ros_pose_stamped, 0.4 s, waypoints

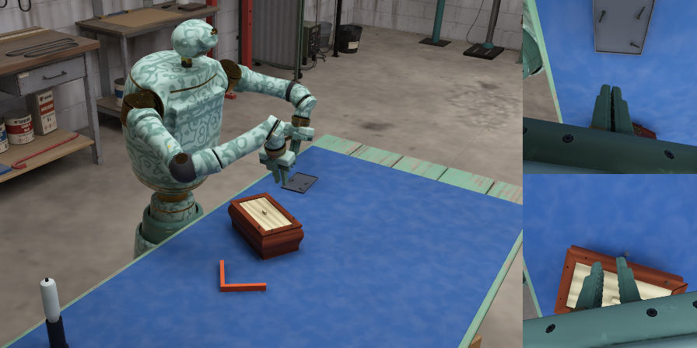R 541 -63 185, 1 30 -95, 100 0 1, 18. L 428 205 136, 0 -32 -95, 100 -7 2, 2. Base. Camera 1427 -1550 1087, -48 75 -45, 83 55 2
right_pose: {position: {x: 0.5413, y: -0.0625, z: 0.1853}, orientation: {x: -0.699, y: -0.698, z: -0.110, w: 0.104}}
right_gripper: {position: 0.0183}
left_pose: {position: {x: 0.4277, y: 0.2048, z: 0.1362}, orientation: {x: 0.722, y: 0.674, z: -0.110, w: 0.117}}
left_gripper: {position: 0.0016}
base: {forward: 0.0000, left: 0.0000, turn_left: 0.000}

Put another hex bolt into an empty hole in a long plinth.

right_pose: {position: {x: 0.4595, y: -0.0092, z: 0.1855}, orientation: {x: -0.675, y: -0.675, z: -0.209, w: 0.212}}
left_pose: {position: {x: 0.4417, y: 0.0851, z: 0.1458}, orientation: {x: 0.676, y: 0.662, z: -0.227, w: 0.232}}
left_gripper: {position: 0.0000}
